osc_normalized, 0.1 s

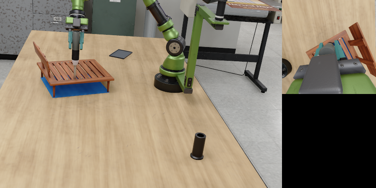R 478 152 230, 1 44 -90, 100 0 1, 36. Camera 432 1802 748, -14 -90 -40, -99 11 10

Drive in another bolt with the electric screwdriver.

[0.004, 0.005, 0.047, 0.000, 0.000, 0.000, 0.43]
